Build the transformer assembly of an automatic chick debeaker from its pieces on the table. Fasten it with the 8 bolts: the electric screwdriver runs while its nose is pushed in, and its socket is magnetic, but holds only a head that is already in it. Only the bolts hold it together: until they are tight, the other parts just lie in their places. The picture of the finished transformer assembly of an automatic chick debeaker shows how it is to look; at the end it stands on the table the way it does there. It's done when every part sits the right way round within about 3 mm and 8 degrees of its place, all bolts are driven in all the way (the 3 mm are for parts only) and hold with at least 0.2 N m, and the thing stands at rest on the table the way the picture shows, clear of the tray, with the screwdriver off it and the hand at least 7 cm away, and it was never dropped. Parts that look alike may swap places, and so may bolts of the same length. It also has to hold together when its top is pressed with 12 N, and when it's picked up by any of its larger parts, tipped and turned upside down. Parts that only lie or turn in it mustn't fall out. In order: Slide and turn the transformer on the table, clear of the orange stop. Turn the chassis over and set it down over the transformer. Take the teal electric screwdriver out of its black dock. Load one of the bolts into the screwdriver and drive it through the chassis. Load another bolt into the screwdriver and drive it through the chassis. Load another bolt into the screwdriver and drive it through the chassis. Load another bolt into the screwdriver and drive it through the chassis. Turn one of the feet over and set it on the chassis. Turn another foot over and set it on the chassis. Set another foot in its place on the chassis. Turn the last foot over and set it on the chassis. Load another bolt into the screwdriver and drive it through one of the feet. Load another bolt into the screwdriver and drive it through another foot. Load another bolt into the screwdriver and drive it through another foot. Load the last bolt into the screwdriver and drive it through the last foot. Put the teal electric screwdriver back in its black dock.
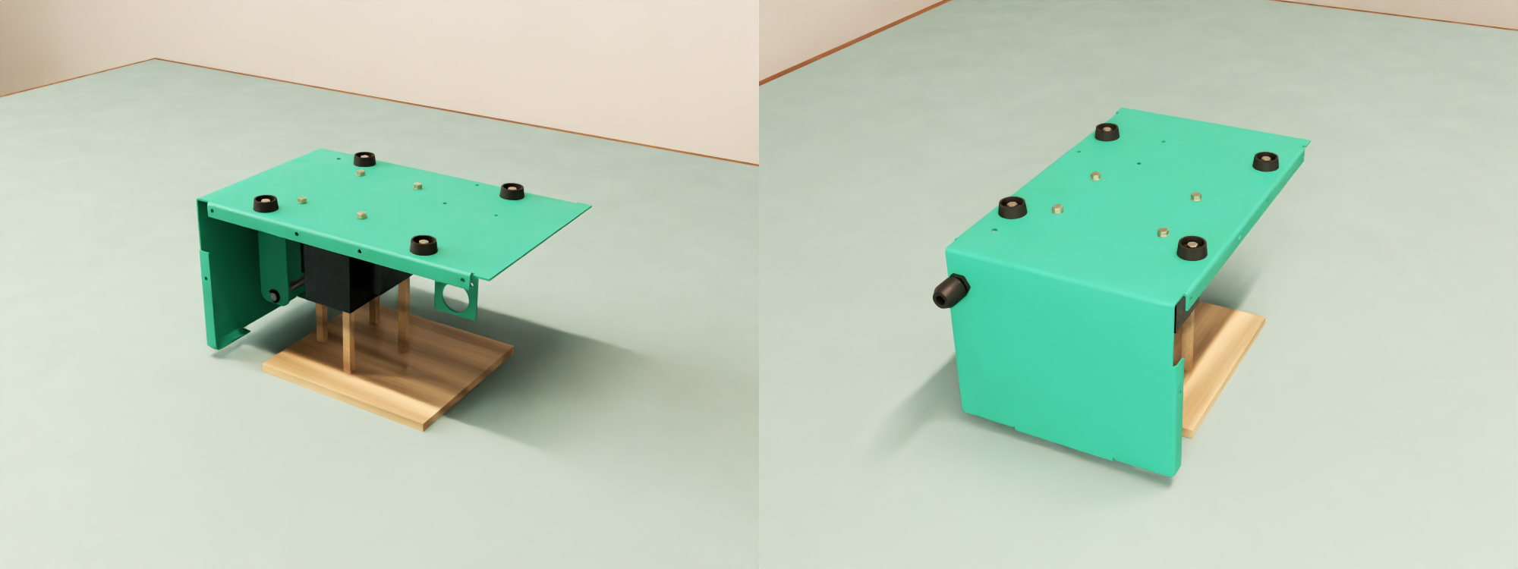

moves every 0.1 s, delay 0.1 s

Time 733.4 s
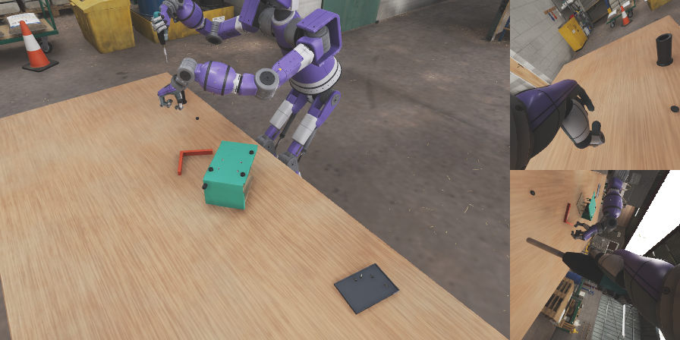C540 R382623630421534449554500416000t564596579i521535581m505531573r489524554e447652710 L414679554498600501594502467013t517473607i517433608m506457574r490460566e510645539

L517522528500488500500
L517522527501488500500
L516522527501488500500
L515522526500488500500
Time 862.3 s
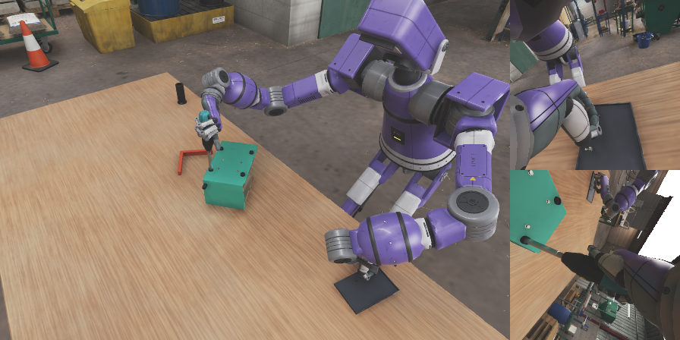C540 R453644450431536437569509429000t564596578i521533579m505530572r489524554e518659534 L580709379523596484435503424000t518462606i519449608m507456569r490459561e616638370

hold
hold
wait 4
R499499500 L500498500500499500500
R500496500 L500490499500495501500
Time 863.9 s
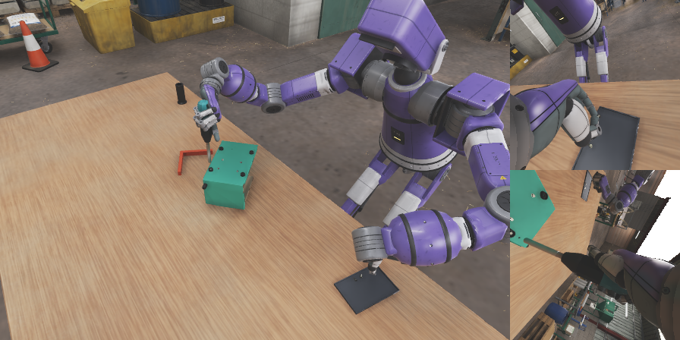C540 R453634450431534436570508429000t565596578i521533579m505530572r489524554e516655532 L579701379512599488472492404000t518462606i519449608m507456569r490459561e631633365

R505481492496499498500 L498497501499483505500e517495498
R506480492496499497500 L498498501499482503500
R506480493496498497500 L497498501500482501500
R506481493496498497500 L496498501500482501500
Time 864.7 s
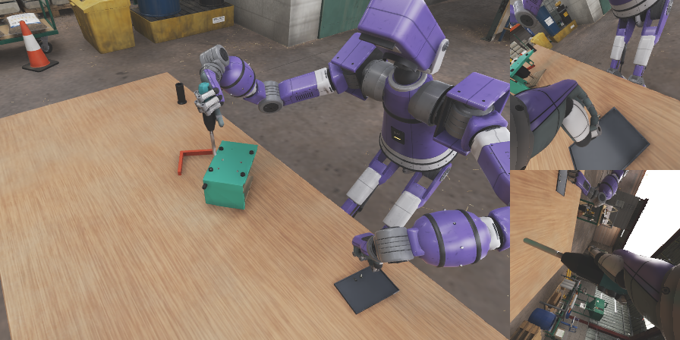C540 R458617443436530429573494432000t565596578i521533579m505530572r489524554e513650525 L577699380512599492526489404000t518462606i519449608m507456569r490459561e644631364

R509488489494498497500 L496497502501482500500
R510493486494498496500 L495497501501482500500e508495500
R510498484493498496500 L494497501500482500500
R510502485493498496500 L494497501500482500500
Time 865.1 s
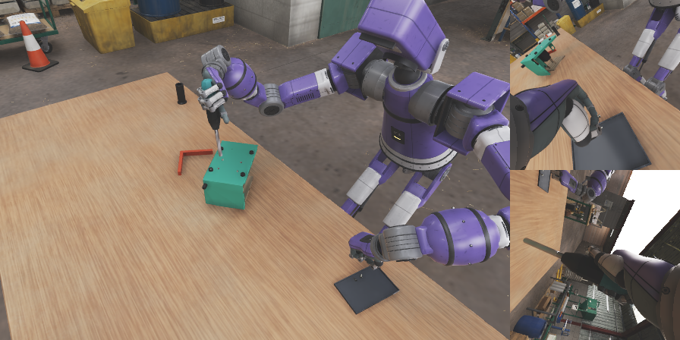C540 R462613437440526424575483435000t565596578i521533579m505530572r489524554e513651521 L574698381513599496551490415000t518462606i519449608m507456569r490459561e648630364

R511503485493498496500 L494497501500482501500
R512503484493498496500 L494496501500483501500
R512504483493497496500 L494496502501482500500
R511505484493497496500 L494497502502482500500
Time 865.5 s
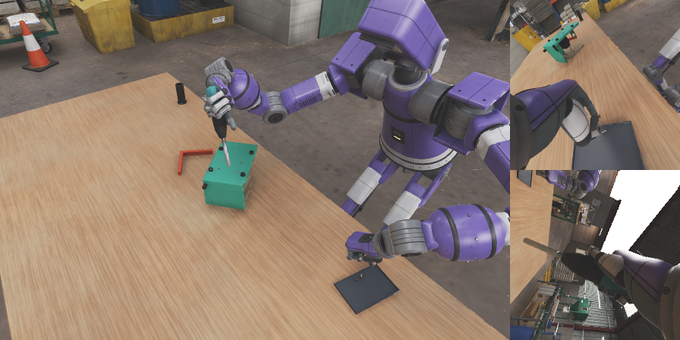C540 R466614430444520420575472440000t565596578i521533579m505530572r489524554e515656517 L572697382514599500572490432000t518462606i519449608m507456569r490459561e651629364

R510504486493498496500 L494497502503482501500
R510504486493498496500 L494496501504483501500
R509502487494498496500 L493496501505484501500
R508503488495498497500 L493497501506483501500e504497500
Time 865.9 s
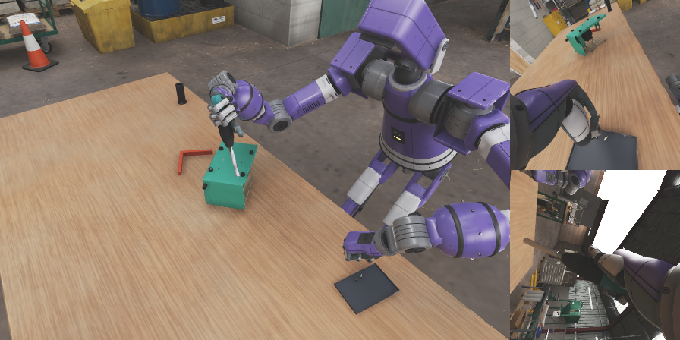C540 R471616423448514416575462447000t565596578i521533579m505530572r489524554e519662512 L569695383512599508588493453000t518462606i519449608m507456569r490459561e654629365

R508503489495499497500 L493496501507483501500
R508502490496499497500 L493495501507483501500
R507501492497499498500 L492495501507484502500
L489495502508485502500
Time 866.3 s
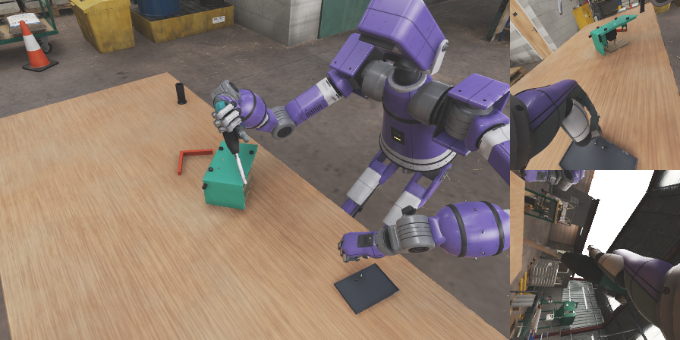C540 R474617418450510414575455451000t565596578i521533579m505530572r489524554e522666508 L565693384507597521597498477000t518462606i519449608m507456569r490459561e656628365

L485493504510486502500
R500499500 L479489506512487502500
L475486507514489503500
L471485506515492504500
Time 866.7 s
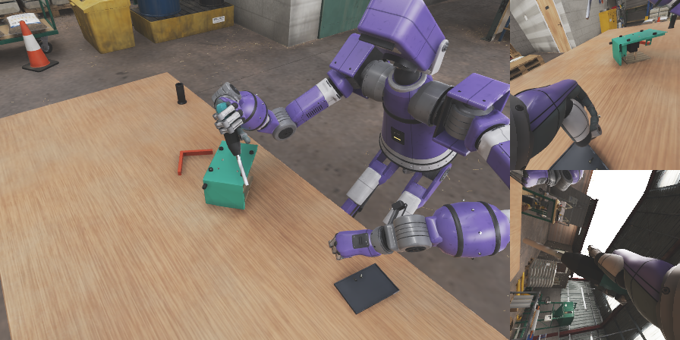C540 R475617418450509414575454452000t565596578i521533579m505530572r489524554e523667507 L557689386499593538600503497000t518462606i519449608m507456569r490459561e655629365

L469485507516493505500
L469485508516493505500
L470484508516492505500e481506500
L471485508516493504500
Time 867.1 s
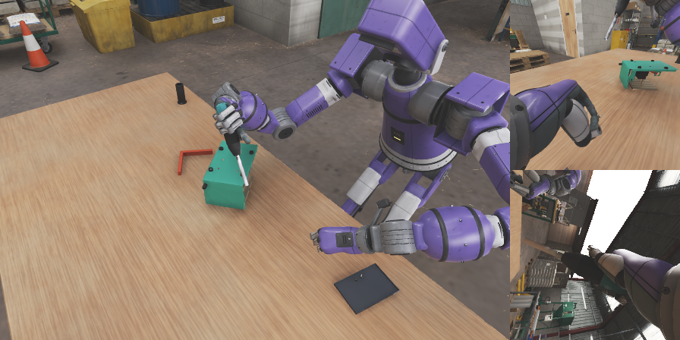C540 R475618418450509414575455452000t565596578i521533579m505530572r489524554e523667507 L543682391488581558599508510000t518462606i519449608m507456569r490459561e647632364

L469486509516493504500
L469488510516493504500
L469486509516492505500
L470487509516492505500
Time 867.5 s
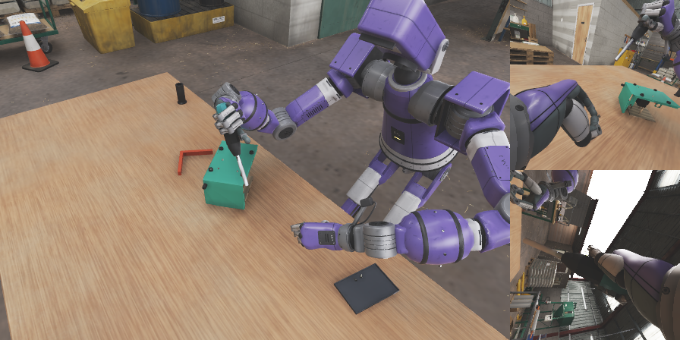C540 R475618418450509414575454452000t565596578i521533579m505530572r489524554e523667507 L529675395477563574597509522000t518462606i519449608m507456569r490459561e638636365

L470487510516493505500
L470486510516493504500
L469486510516493504500
L469486509516492505500
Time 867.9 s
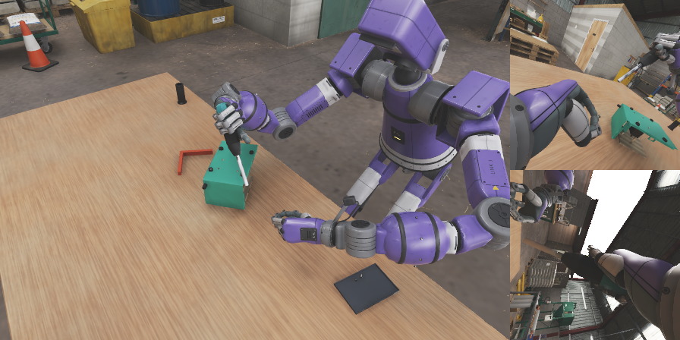C540 R475618418450509414575455452000t565596578i521533579m505530572r489524554e523667507 L515668400465542584593508535000t518462606i519449608m507456569r490459561e630643368

L469486510517492505500e479522513
L469486510516493504500
L469487511516493504500
L474488509513493504500e482519516
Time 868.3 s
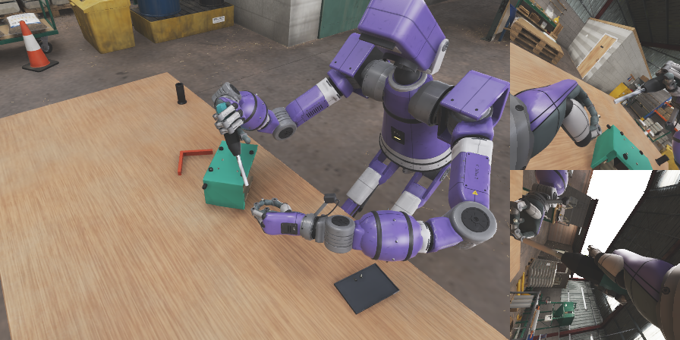C540 R475618418450509414575455452000t565596578i521533579m505530572r489524554e523667507 L501661404454518587589503546000t518462606i519449608m507456569r490459561e620651373

L481492508510494503500
L490495504506497502500
L497498501
hold
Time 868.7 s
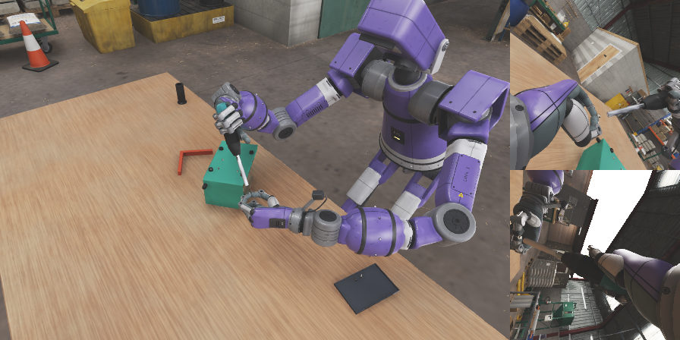C540 R475617418450509414575455452000t565596578i521533579m505530572r489524554e523667507 L494658407448505585586500552000t518462606i519449608m507456569r490459561e614657379

hold
hold
hold
Li500502499
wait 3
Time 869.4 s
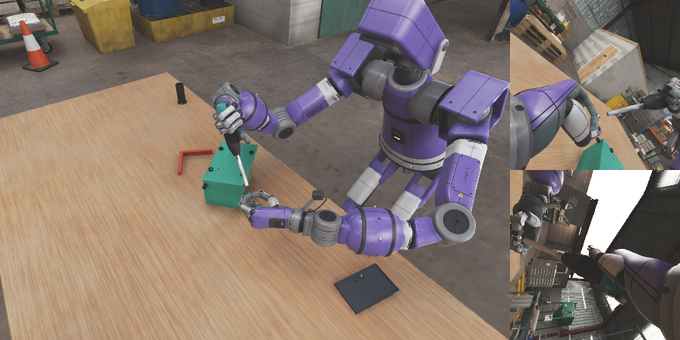C540 R475617418450509414575455452000t565596578i521533579m505530572r489524554e523667507 L494658407448505585586500552000t518462606i519449608m507456569r490459561e614657379

hold
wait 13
Re496496510
Re491491521
Re489487526
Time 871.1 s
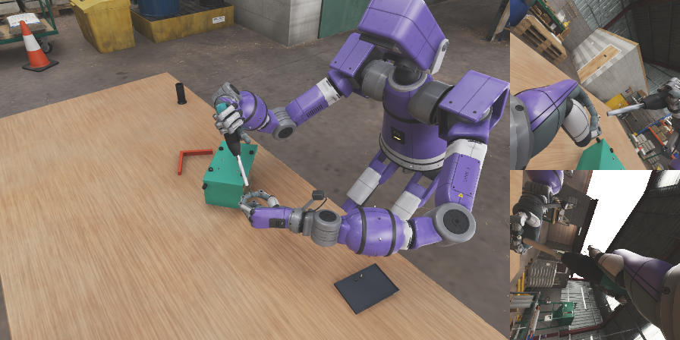C540 R475618418450509414575455452000t565596578i521533579m505530572r489524554e522666509 L494658407448505585586500552000t518462606i519449608m507456569r490459561e614657379

Re489486525
Re490485522
Re493489515
hold
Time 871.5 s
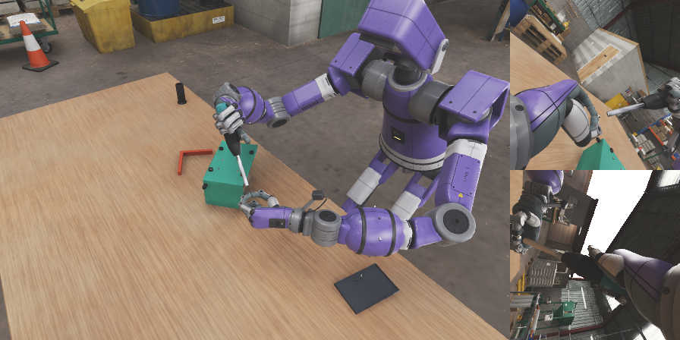C540 R475618418450509414575454451000t565596578i521533579m505530572r489524554e518661519 L494658407448505585586500552000t518462606i519449608m507456569r490459561e614657379

R501500500500499499500
hold
Lt501498499
hold
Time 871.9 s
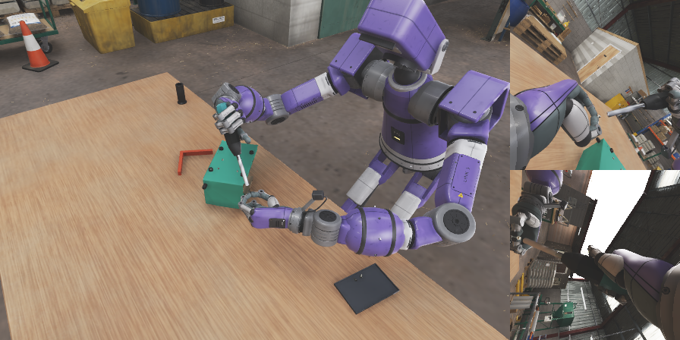C540 R475617418450509414575454452000t565596578i521533579m505530572r489524554e517660520 L494658407448505585586500552000t518462606i519449608m507456569r490459561e614657379

R500499500
hold
Lt500498499
hold
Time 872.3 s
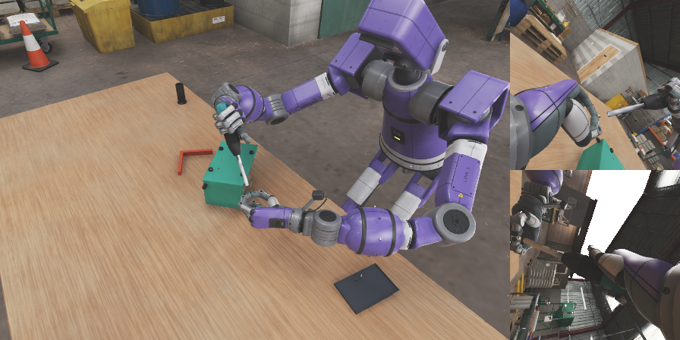C540 R475617418450509414575454452000t565596578i521533579m505530572r489524554e517660520 L494658407448505585586500552000t518462606i519449608m507456569r490459561e614657379

hold
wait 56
Lt499498499
hold
hold
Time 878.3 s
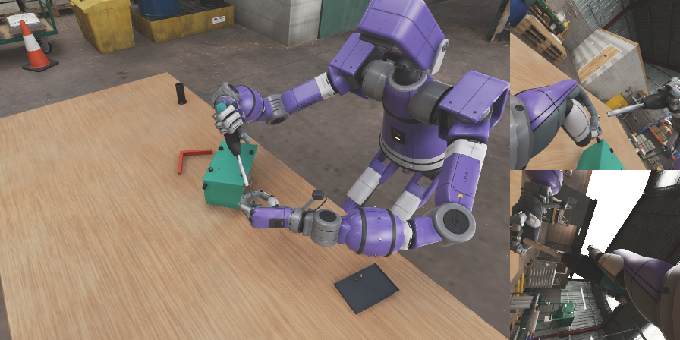C540 R475617418450509414575454452000t565596578i521533579m505530572r489524554e517660520 L494658407448505585586500552000t518462606i519449608m507456569r490459561e614657379

Lt500498499
Lt501496498i501504498m500500498r500500499
Lm500500497r500499498
Lt501495498r500499497
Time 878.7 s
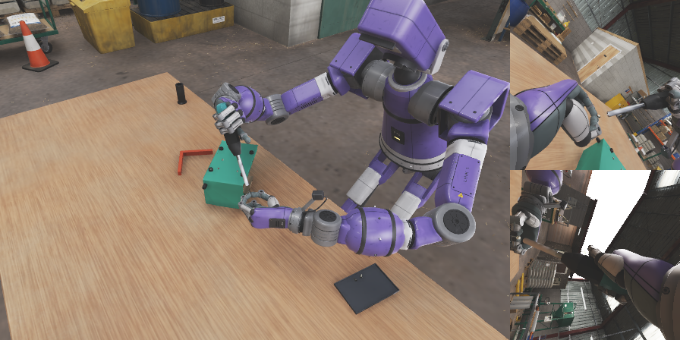C540 R475617418450509414575454452000t565596578i521533579m505530572r489524554e517660520 L494658407448505585586500552000t517462606i519449608m507456568r490459561e614657379

Lm500500497
Lm500500497r500499497
hold
Li501505497m500499498
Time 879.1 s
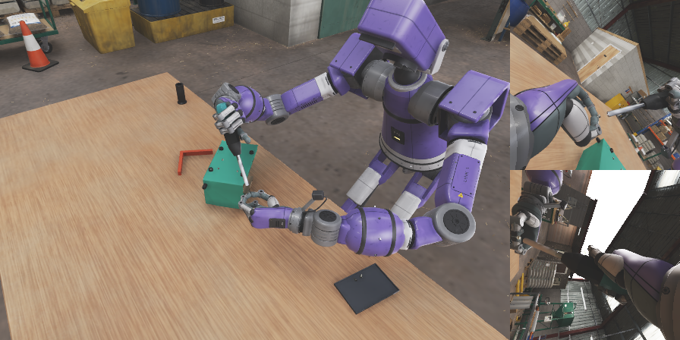C540 R475617418450509414575454452000t565596578i521533579m505530572r489524554e517660520 L494658407448505585586500552000t518461606i520449608m507456564r490457557e614657379

hold
hold
hold
hold
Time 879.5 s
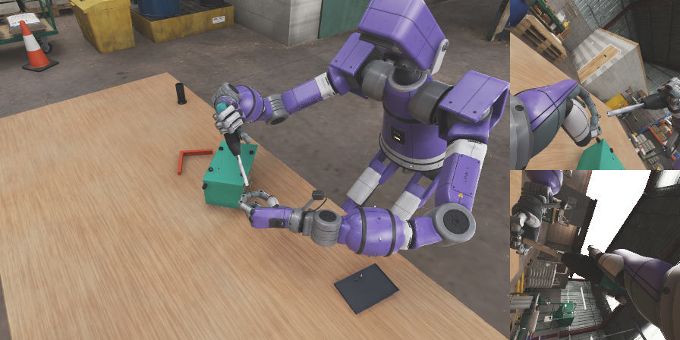C540 R475617418450509414575454452000t565596578i521533579m505530572r489524554e517660520 L494658407448505585586500552000t518461606i520449608m507455563r490457556e614657379

R501501499
R503503496
R503505495
R502505496
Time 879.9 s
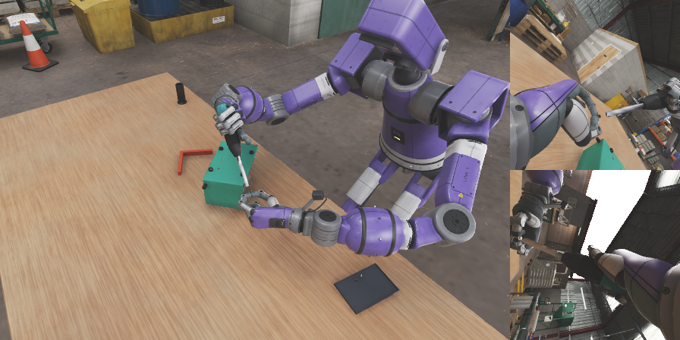C540 R475618417450509414575454452000t565596578i521533579m505530572r489524554e517660520 L494658407448505585586500552000t518461606i520449608m507455563r490457556e614657379

R501504498 L500499500
R501503499
R501502500
R501501500
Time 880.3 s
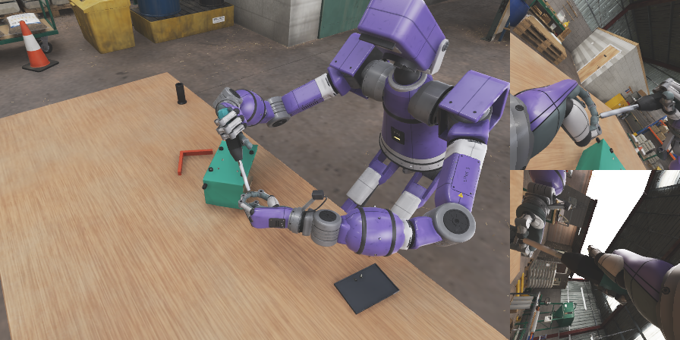C540 R476620416450509414575454452000t565596578i521533579m505530572r489524554e518662519 L494658407448505585586500552000t518461606i520449608m507455563r490457556e614657379

R501501499e499498503
hold
R501500499
Lt502495497
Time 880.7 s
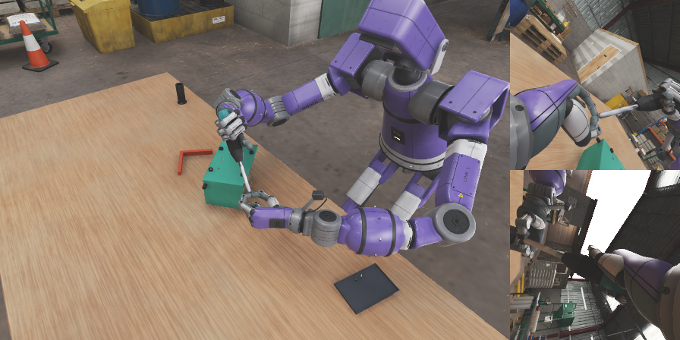C540 R476621415450509414575454452000t565596578i521533579m505530572r489524554e518661519 L494658407448505585586500552000t517461606i520449608m507455563r490457556e614657379

R502498497503502500500
R503497494506504501500
R504496493509506501500
R503497493511510500500
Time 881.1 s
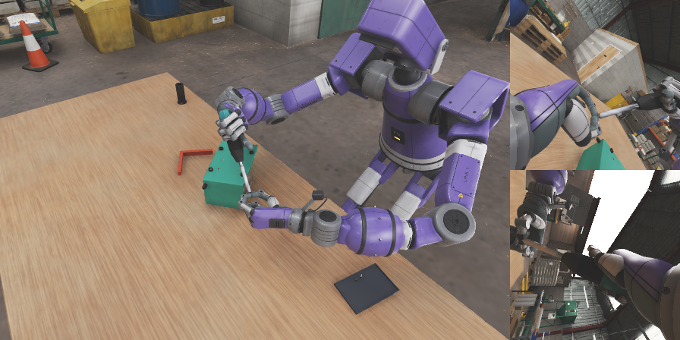C540 R477620414448512415574456448000t565596578i521532579m505530572r489524553e517659520 L494658407448505585586500552000t518461606i520449608m507455563r490457556e614657379

R503497494511512499500
R503498494511513498500
R503498495511515498500 Li500504497
R502498496510517498500
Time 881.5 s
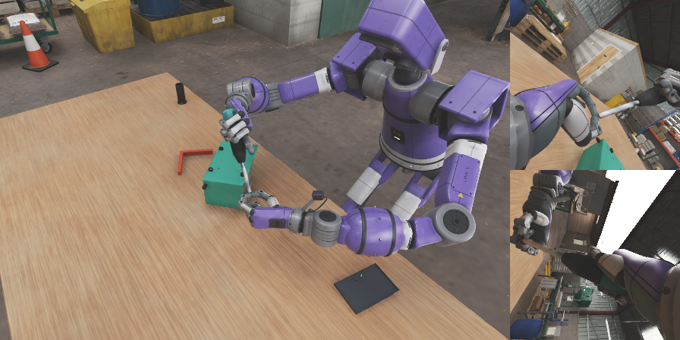C540 R477620411436526428563465431000t564596578i521532579m505530572r489524553e512648524 L494658407448505585586500552000t518462606i520449608m507455563r490457556e614657379

R502498498509517498500
R502499498508517497500 Li500504498
R502499499508518497500
R502499500508519497500
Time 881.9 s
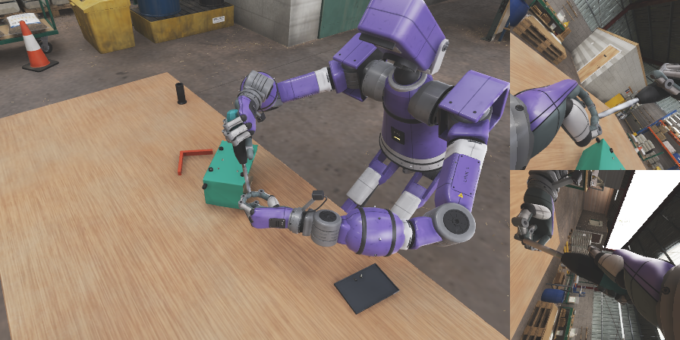C540 R477620411421536451543475413000t565596579i521532579m505530572r489524553e511646517 L494658407448505585586500552000t518462606i520449608m507455563r490457556e614657379

R502499502506519497500
R501500504504518496500
R501501506503518495500
R501501506503518495500
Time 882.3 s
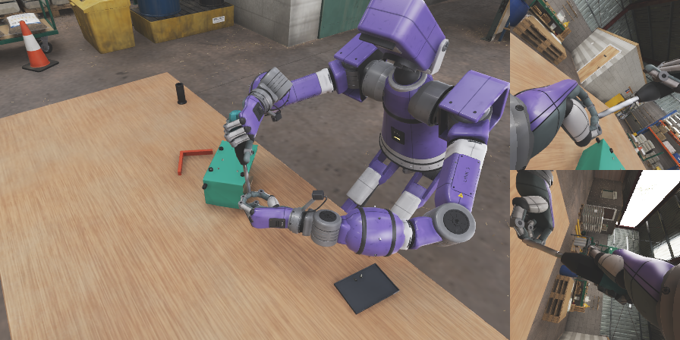C540 R477620413413543477517482403000t565596579i521532579m505530572r489524554e511644507 L494658407448505585586500552000t518461606i519449608m507455563r490457556e614657379

R501501506503518495500
R502502506503518495500
R502501505503514495500
R501499502502507497500
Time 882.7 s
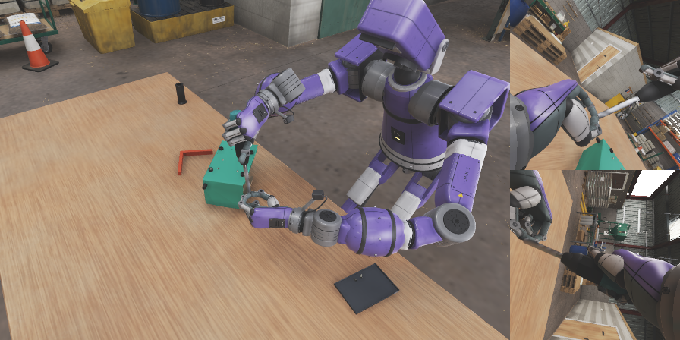C540 R477621416413549502489485402000t565596579i521532579m505530572r489524554e512641499 L494658407448505585586500552000t518461606i519449608m507455563r490457556e614657379

hold
hold
hold
hold
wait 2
